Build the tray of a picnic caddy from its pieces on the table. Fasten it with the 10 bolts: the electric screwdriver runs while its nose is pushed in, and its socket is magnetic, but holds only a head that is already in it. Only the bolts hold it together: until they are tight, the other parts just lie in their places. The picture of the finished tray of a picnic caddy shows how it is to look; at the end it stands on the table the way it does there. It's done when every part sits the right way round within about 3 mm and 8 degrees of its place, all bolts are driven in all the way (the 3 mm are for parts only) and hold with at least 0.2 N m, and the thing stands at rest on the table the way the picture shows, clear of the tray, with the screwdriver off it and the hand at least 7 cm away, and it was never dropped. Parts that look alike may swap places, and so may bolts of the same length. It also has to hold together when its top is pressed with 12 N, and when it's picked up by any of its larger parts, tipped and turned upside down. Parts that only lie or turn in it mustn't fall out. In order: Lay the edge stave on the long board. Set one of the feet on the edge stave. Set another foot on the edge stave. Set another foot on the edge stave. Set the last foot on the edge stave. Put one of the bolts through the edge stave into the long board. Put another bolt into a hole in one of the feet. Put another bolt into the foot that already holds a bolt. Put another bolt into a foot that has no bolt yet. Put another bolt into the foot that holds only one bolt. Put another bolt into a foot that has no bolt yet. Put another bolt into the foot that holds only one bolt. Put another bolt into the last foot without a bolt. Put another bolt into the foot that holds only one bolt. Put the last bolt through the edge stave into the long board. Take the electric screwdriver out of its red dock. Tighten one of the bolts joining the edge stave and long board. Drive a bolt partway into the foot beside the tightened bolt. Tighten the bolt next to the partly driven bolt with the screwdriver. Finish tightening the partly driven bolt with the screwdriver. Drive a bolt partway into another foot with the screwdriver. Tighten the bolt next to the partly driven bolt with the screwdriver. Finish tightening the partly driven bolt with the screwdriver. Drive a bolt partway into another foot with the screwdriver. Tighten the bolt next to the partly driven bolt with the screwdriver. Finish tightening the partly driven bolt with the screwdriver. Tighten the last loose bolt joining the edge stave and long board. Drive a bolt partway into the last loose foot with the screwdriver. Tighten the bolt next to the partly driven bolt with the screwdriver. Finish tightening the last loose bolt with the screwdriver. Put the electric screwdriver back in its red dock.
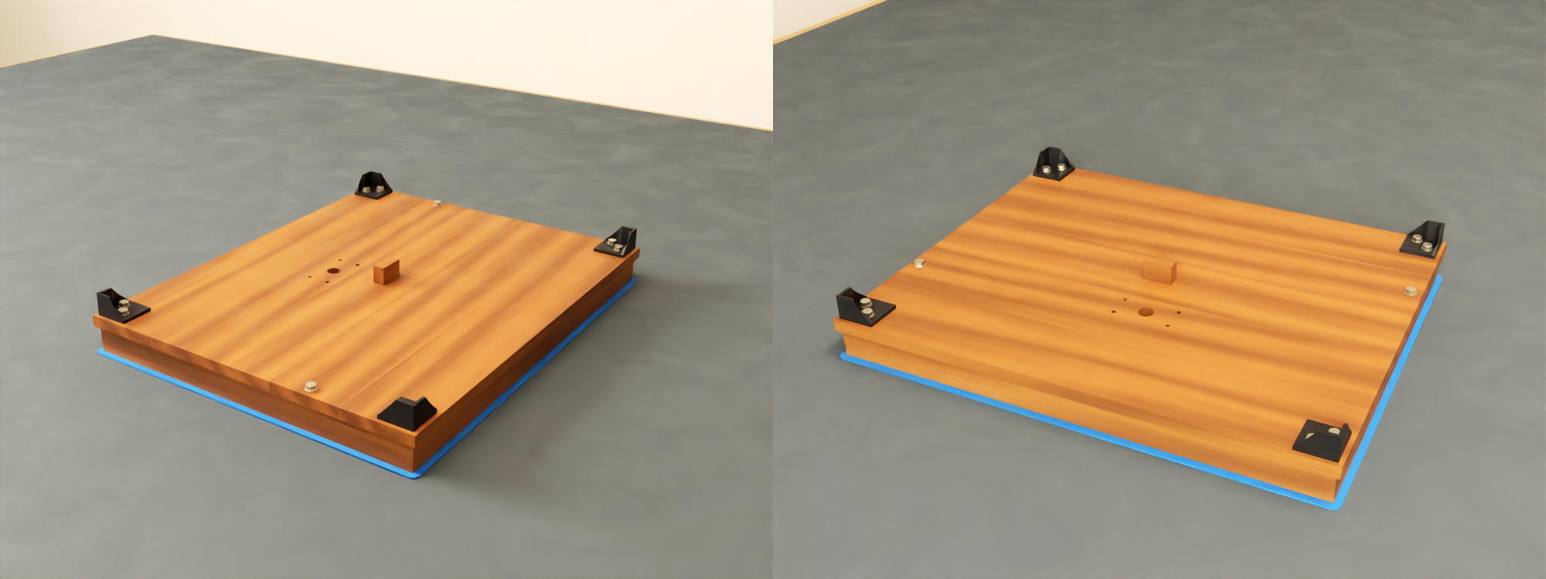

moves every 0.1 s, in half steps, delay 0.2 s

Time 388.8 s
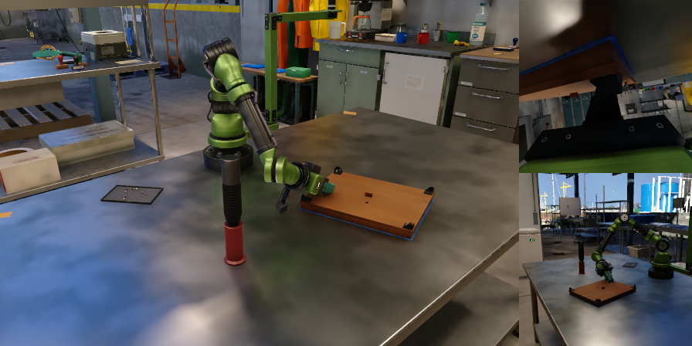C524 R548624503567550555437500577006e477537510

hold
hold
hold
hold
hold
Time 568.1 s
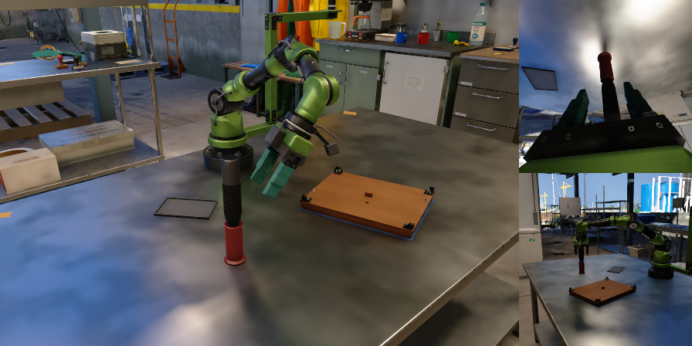C524 R499594442448583482533501406064e522539529

R451502481
R463500487
R478500494
R491500498
R496500499
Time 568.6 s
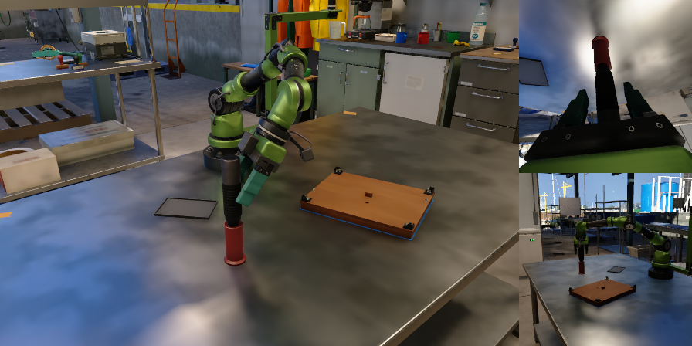C524 R487595437449584482534500406064e519540525

hold
R500500500
R502500500500500500460
R502500500500500500460
R500500500500500500460
hold
R500500500500500500460
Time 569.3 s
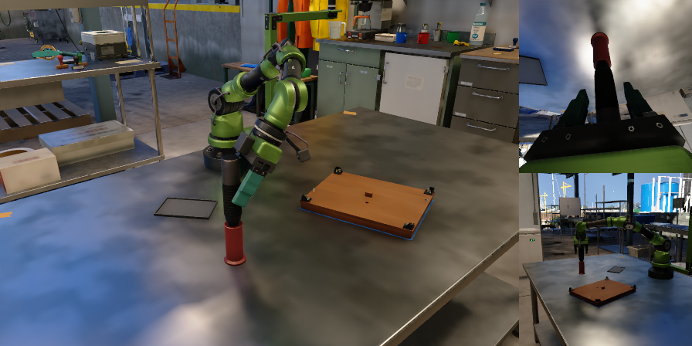C524 R485595437449584482534500406064e518540524

R500500500500500500460
R500500500500500500490
R500500500500500500490
R500500500500500500490
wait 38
R500494500
R500472500
R500442500
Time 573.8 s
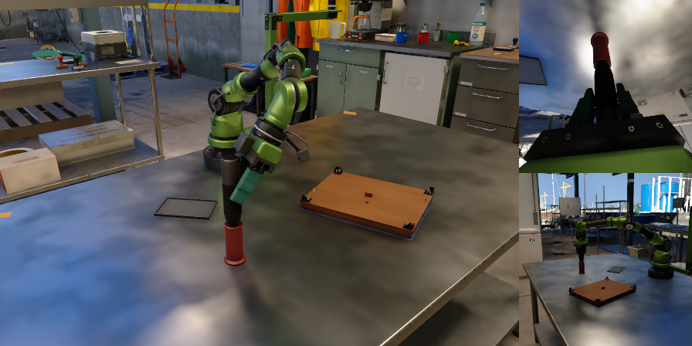C524 R485595437449584482534500406040e518540524

R500414500
R505402503
R517412515500504500500
R532434530500508500500
R553466553500512500500
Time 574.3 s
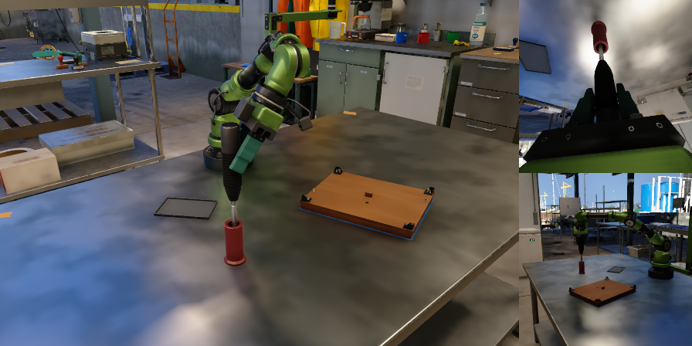C524 R487574438449584482533500405040e513534525

R566492568500514502500
R572502574500514502500
R572506576500514500500
R570508576500514500500
R570510576500512502500
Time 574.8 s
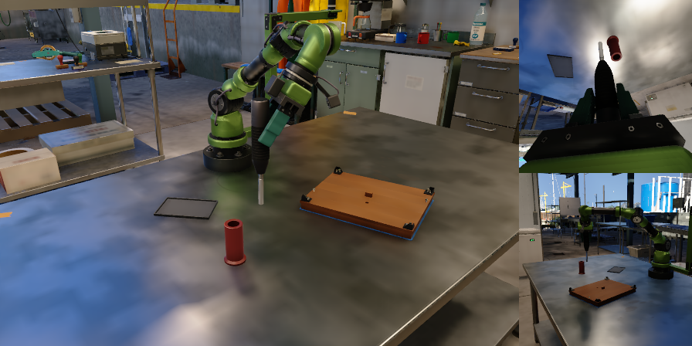C524 R502571454447584488522500403040e520530535

R568510578502512502500
R567510581502514500500
R564514579500514500500
R563516579500512500500
R563516581500514500500
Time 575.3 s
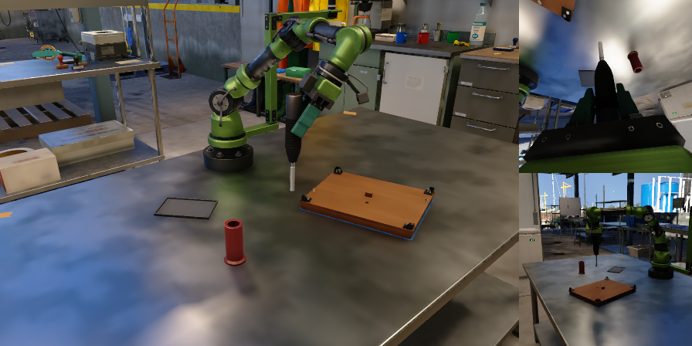C524 R523574477446584495509500400040e528528553

R561516580500514500500
R555518573502512502500
R545522562502512502500
R531528543500510500500
R517530525500506500500
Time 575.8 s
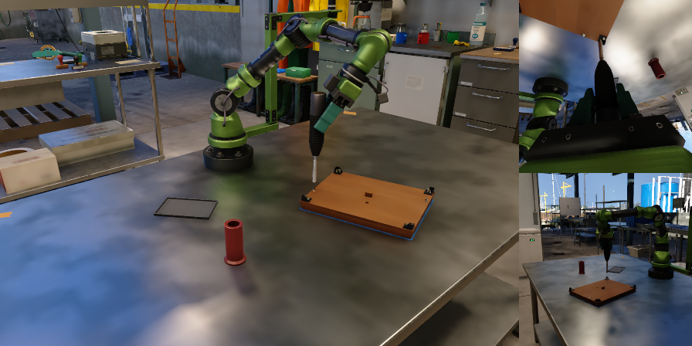C524 R537578496445584500499500400040e531527563

R508520511
R503508504
hold
hold
hold
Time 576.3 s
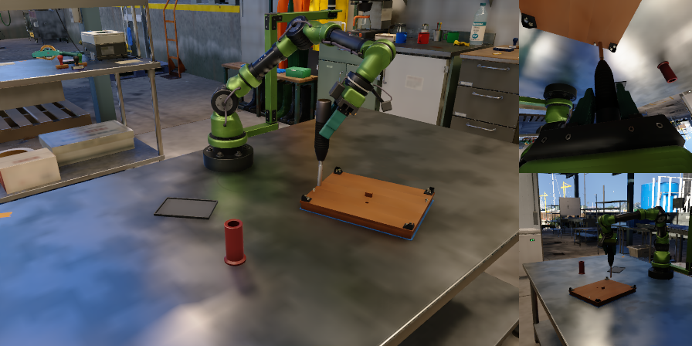C524 R540584500446584502495500400040e533529566

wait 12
R495500507
R488506521
R485508525
R489510518
R494508509500502502500
R497506505
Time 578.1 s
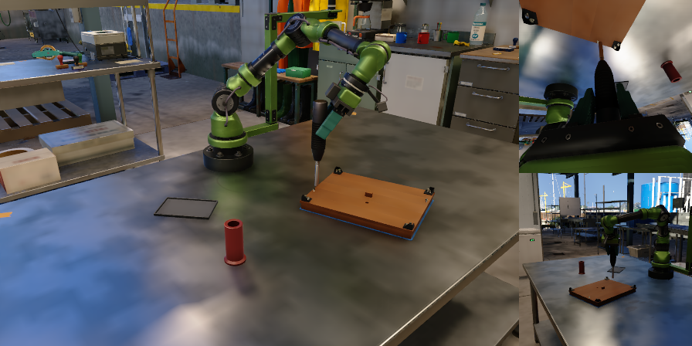C524 R538586504446584502495499400040e531527570

R500504502
R500502500
R500502500
hold
R500502500
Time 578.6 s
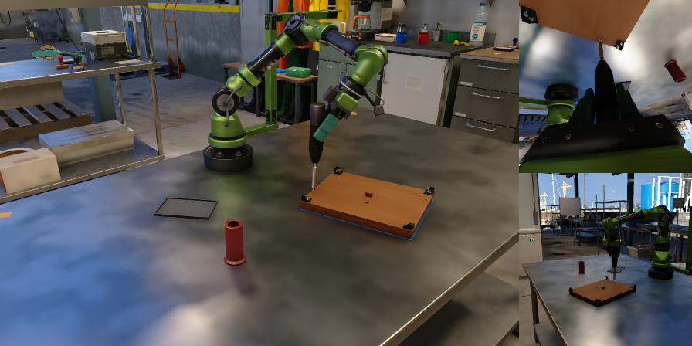C524 R537587505445584503494500400040e532527571

R500502500
R500504500
R502508500
R502510500
hold
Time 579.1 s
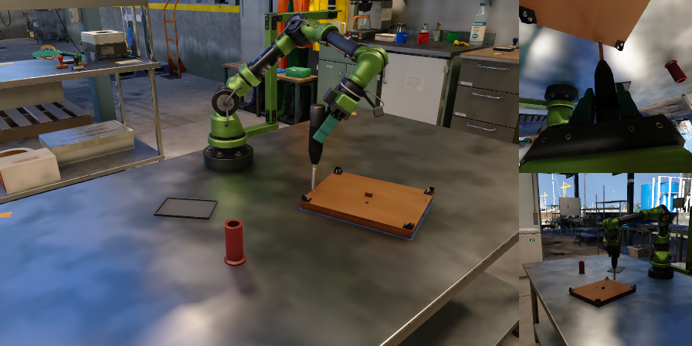C524 R537588505445583503494500400040e532527571

hold
hold
hold
hold
R498504502
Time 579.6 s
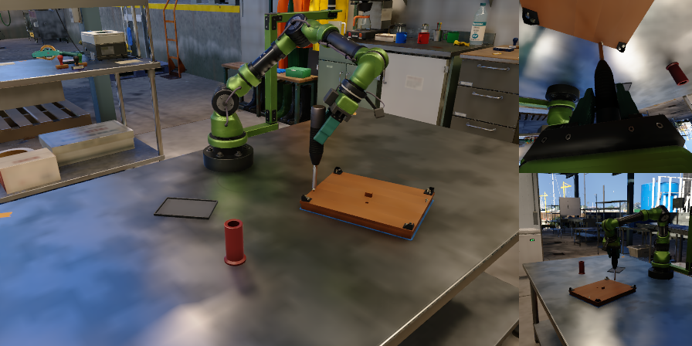C524 R538589505446584504494501400040e532528570

R500500502
R500498498
hold
R498502500
hold
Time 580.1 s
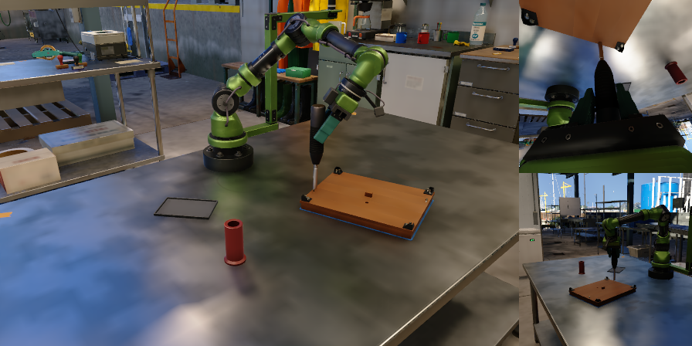C524 R538588505446584503494500400040e532527570

hold
hold
hold
R500506500
R500510500
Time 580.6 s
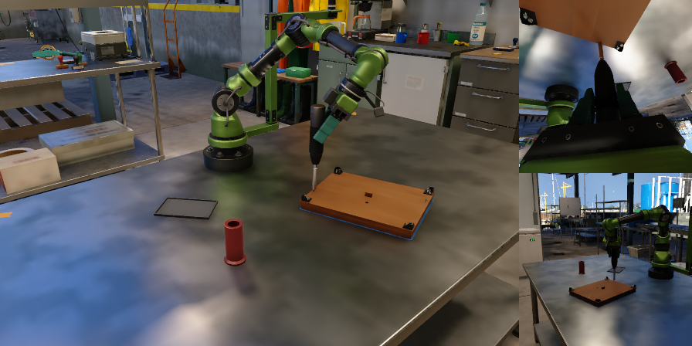C524 R538588505445584503494500400040e532527571

hold
hold
hold
hold
R498502500
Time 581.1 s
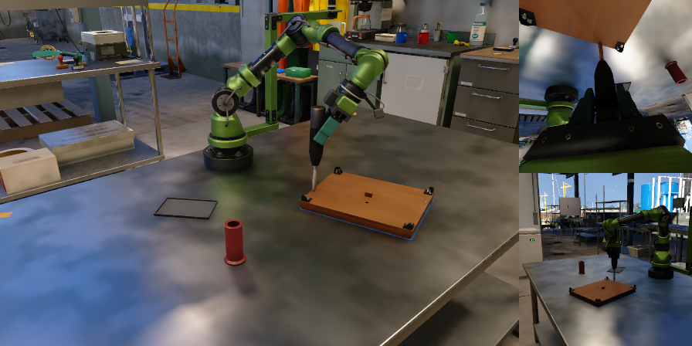C524 R538589505445583503494500400040e532528570

hold
hold
R500502498
hold
hold
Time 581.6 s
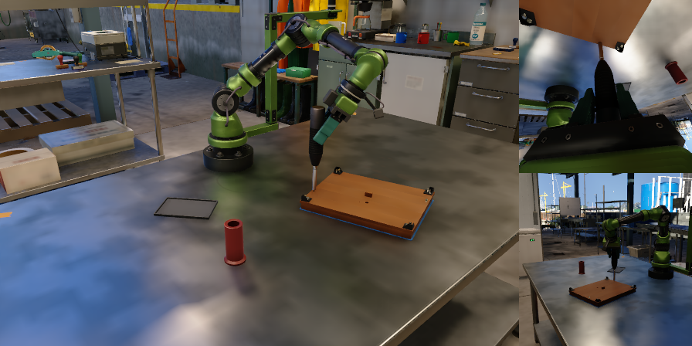C524 R537589505445584503494500400040e532528570

R500502500
R500500500
R500496500
R500494500
hold
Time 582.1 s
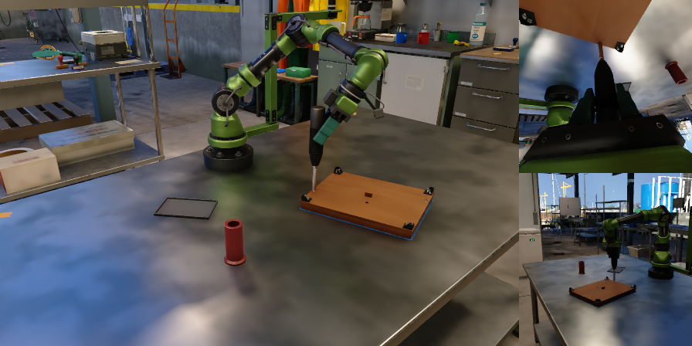C524 R537589505445584503494500400040e532528570

hold
R500496500
hold
hold
hold
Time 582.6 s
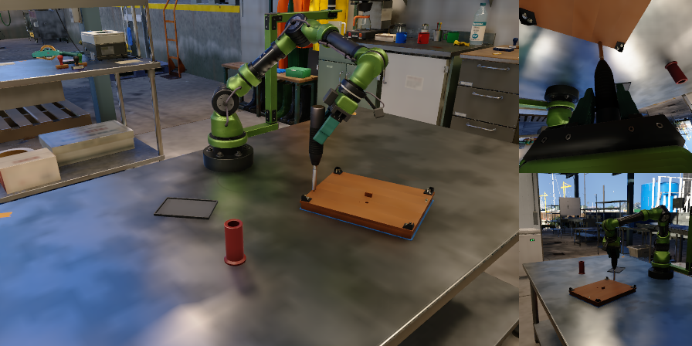C524 R537589505445584503494500400040e532528570

R500504500
R500510500
R502512500
hold
hold
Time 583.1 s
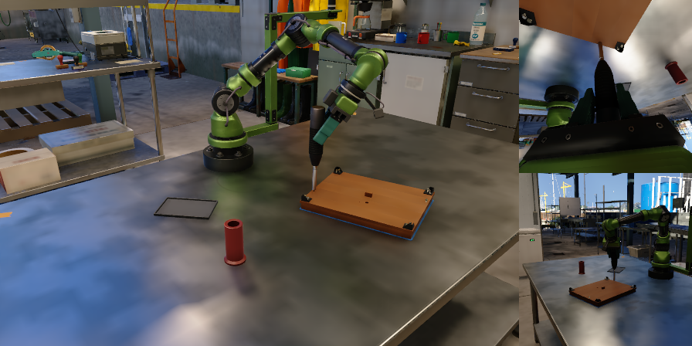C524 R537590505445584503494500400040e533528570

hold
hold
hold
hold
hold
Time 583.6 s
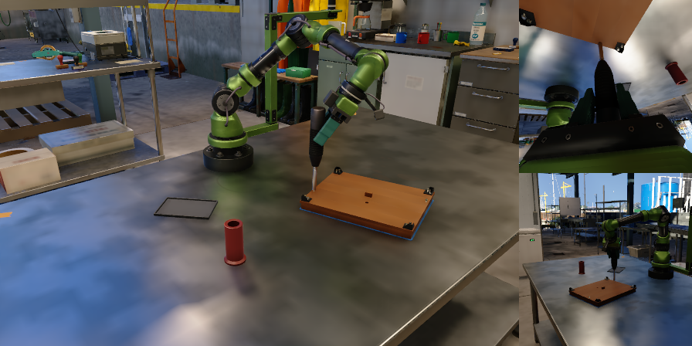C524 R538590505445583503494500400040e533528570

hold
R500506502
hold
R500508500
hold
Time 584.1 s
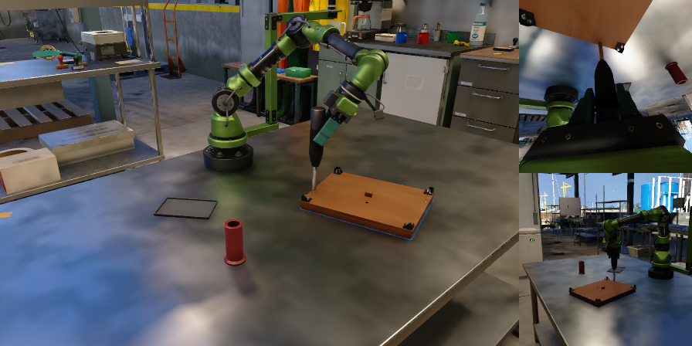C524 R538590505445583503494500400040e533528570

hold
hold
hold
hold
hold
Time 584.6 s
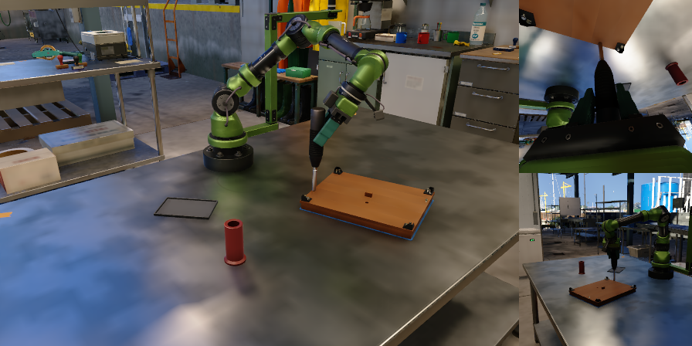C524 R538590505445583503494500400040e533528570

hold
hold
R500508502
hold
hold
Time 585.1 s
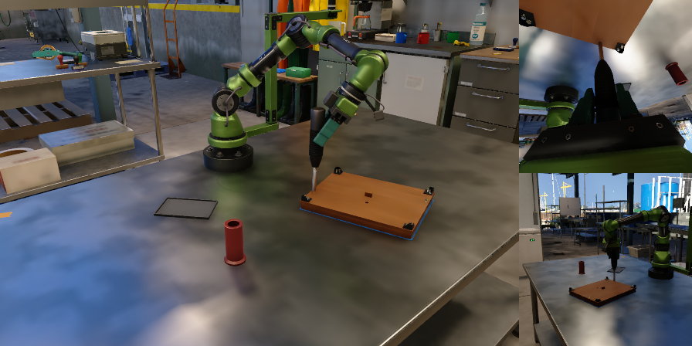C524 R538590505445583503494500400040e533528570

R500506500
hold
hold
hold
hold
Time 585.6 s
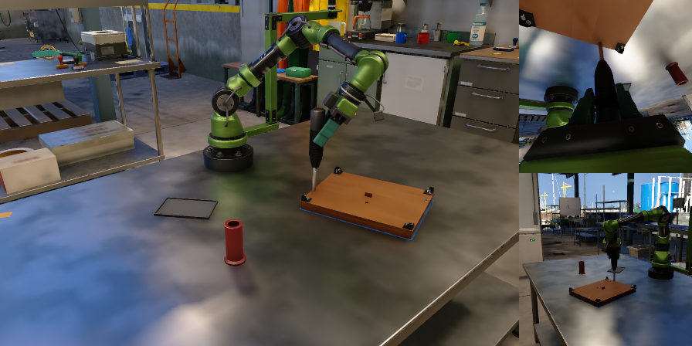C524 R538591505445583503494500400040e533528570

R500508500
hold
hold
R500508502
hold
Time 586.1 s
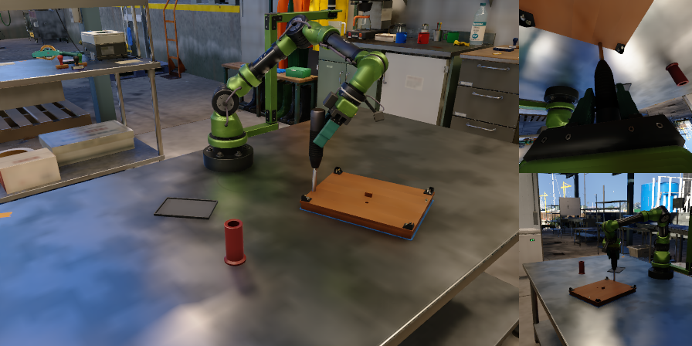C524 R538591505445583503495500400039e533528570

hold
hold
hold
hold
hold
hold
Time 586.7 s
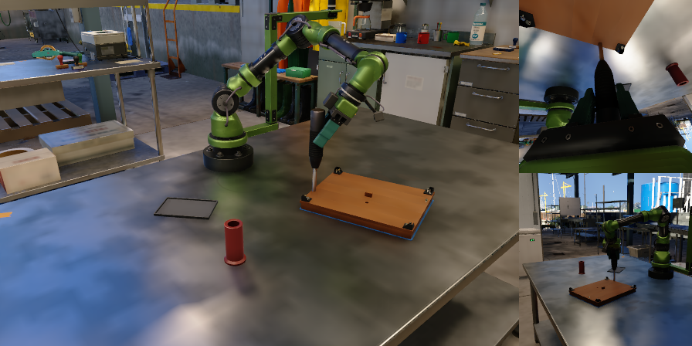C524 R538591505445583503494500400039e533529570

hold
hold
hold
hold
hold
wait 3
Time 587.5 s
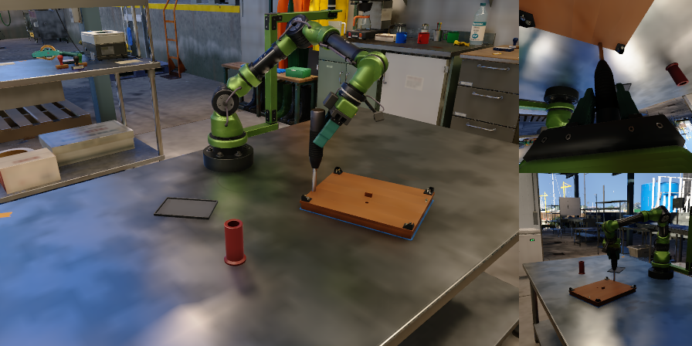C524 R538591505445583503494500400039e533529570

hold
hold
hold
hold
hold
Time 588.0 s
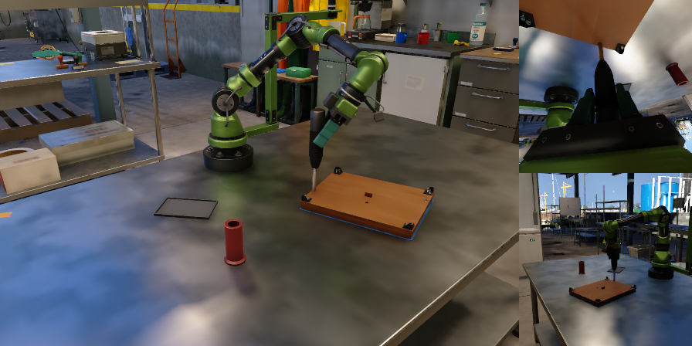C524 R538591505445583503494500400039e533529570

hold
hold
hold
hold
hold
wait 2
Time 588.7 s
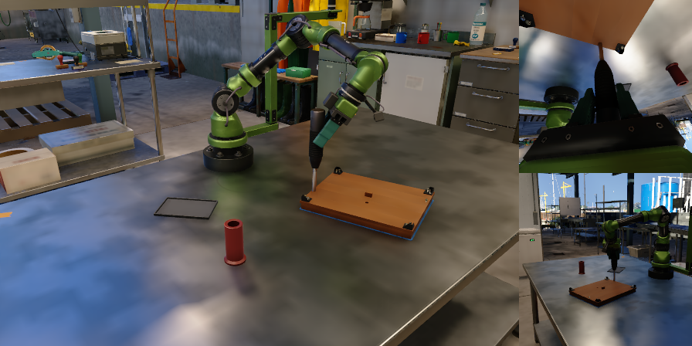C524 R538591505445583503494500400039e533529570

hold
hold
hold
hold
hold
hold
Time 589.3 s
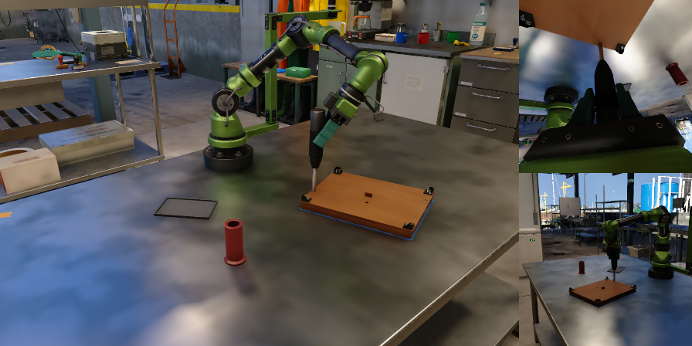C524 R538591505445583503494500400039e533529570

hold
hold
hold
hold
hold
hold
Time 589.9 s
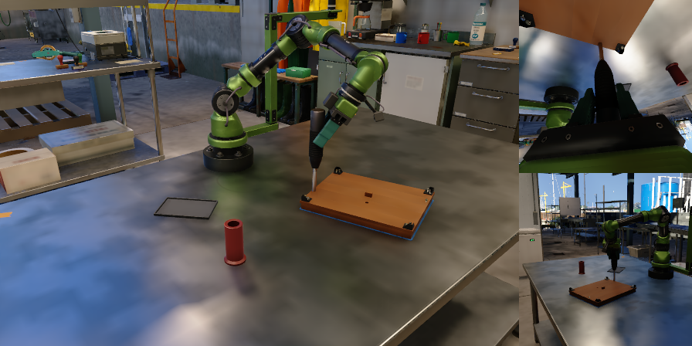C524 R538591505445583503494500400039e533529570

hold
hold
hold
hold
hold
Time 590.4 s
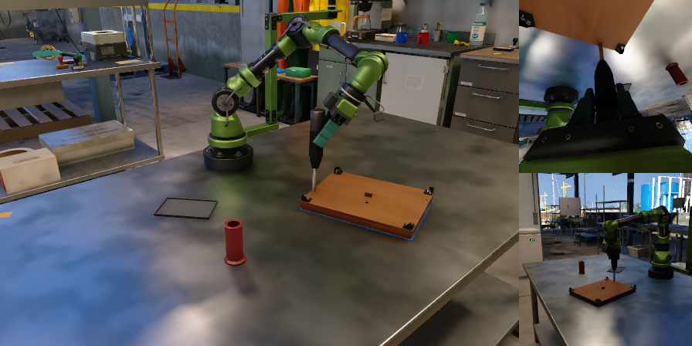C524 R538591505445583503494500400039e533529570

hold
hold
hold
hold
hold
hold
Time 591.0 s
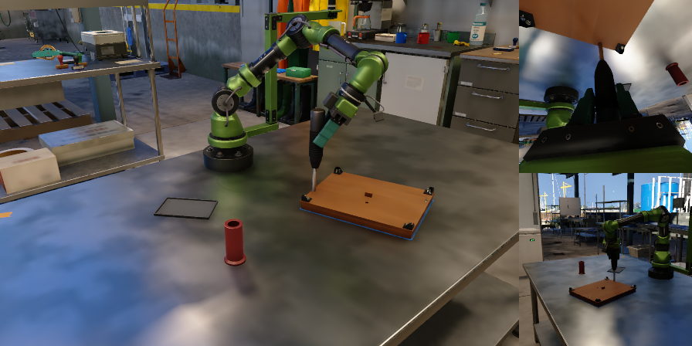C524 R538591505445583503494500400039e533529570

hold
hold
hold
R500502500500498500500
R498494500500492500500
R498492500500490500500
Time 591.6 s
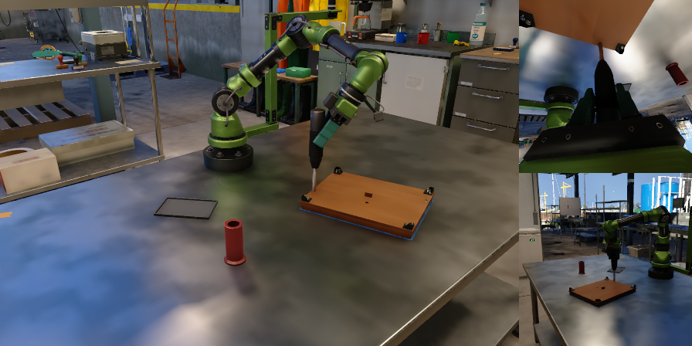C524 R538591505445583503494500400039e533529570

R500492500
R500490500500506500500
R500488500500516500500
R500486500500514500500
R500482500500500502500
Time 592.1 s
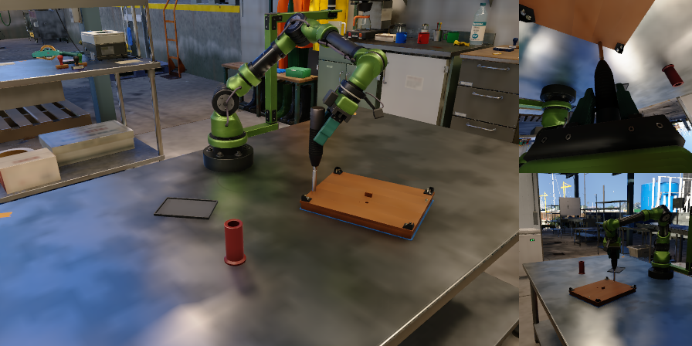C524 R537589505445584502495500400039e532527570

R500482500500494500500
R500490502500496500500
R500496500
hold
hold
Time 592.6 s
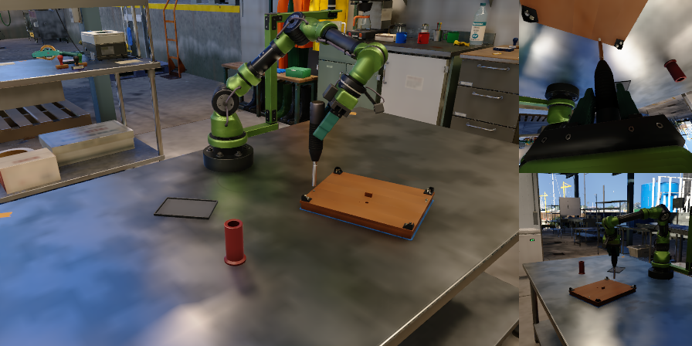C524 R537586505446584503494500400039e531526570

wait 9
R500496500
R500492490
R499488472
R500490467
R499494476
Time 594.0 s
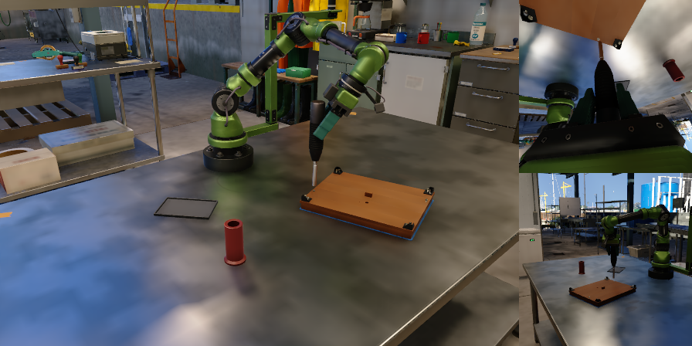C524 R537585503445584503494500400039e531527569

R499496484
R500496490
R501496494
hold
R500498498
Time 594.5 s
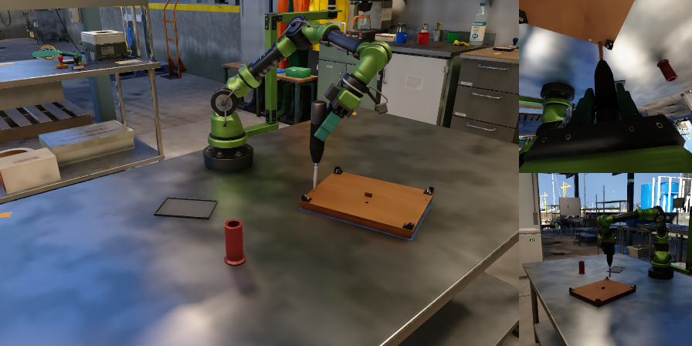C524 R537584498445584503494500400039e532529564

hold
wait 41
R504498497499500504500
R511500484499500516500
R517504470501500528500
R517510470502500530500
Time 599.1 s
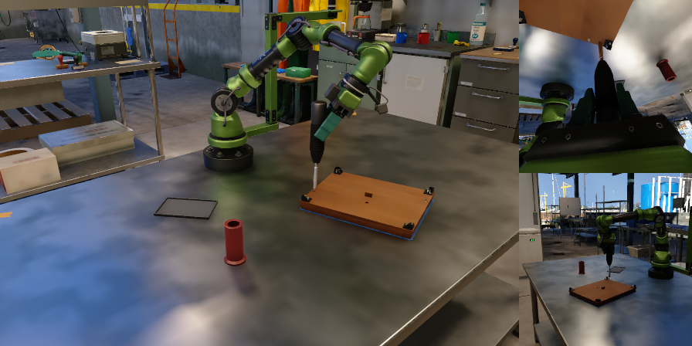C524 R537584497444583503494500400039e533529564

R514512479501500524500
R510508488499500516500
R507504495500500508500
R504504497501500504500
R500502498
